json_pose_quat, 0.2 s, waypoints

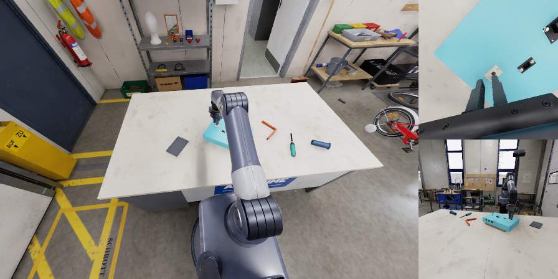R 701 26 98, 0 0 -100, -83 -55 0, 16. Base. Head -6 54. Camera 15 146 842, 58 -6 -81, -10 -99 0
{"arm": {"position": [0.701, 0.026, 0.098], "rotation": [0.002, -0.881, 0.474, 0.002], "gripper": 0.016}, "base": [0.000, 0.000, 0.000], "head": [-0.103, 0.941]}

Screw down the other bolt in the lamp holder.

{"arm": {"position": [0.702, 0.026, 0.096], "rotation": [0.001, -0.882, 0.471, 0.001]}, "base": [0.000, 0.001, 0.000]}
